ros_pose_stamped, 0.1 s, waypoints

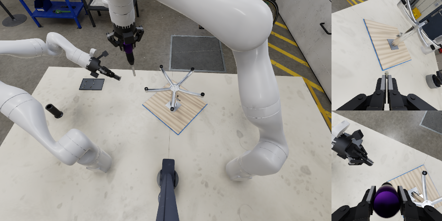R 445 189 1164, 31 16 -94, 43 -90 -1, 36. L 485 309 927, -13 -83 -53, -72 -29 63, 2. Camera -93 4 1570, 51 3 -86, 6 -100 0
right_pose: {position: {x: 0.4446, y: 0.1885, z: 1.1640}, orientation: {x: -0.961, y: -0.215, z: -0.170, w: 0.045}}
right_gripper: {position: 0.0364}
left_pose: {position: {x: 0.4848, y: 0.3090, z: 0.9270}, orientation: {x: 0.792, y: -0.374, z: 0.134, w: 0.463}}
left_gripper: {position: 0.0020}

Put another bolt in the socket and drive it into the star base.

right_pose: {position: {x: 0.4445, y: 0.1884, z: 1.1648}, orientation: {x: -0.962, y: -0.211, z: -0.169, w: 0.044}}
right_gripper: {position: 0.0268}
left_pose: {position: {x: 0.4722, y: 0.2804, z: 0.9444}, orientation: {x: 0.681, y: -0.487, z: 0.242, w: 0.490}}
left_gripper: {position: 0.0000}
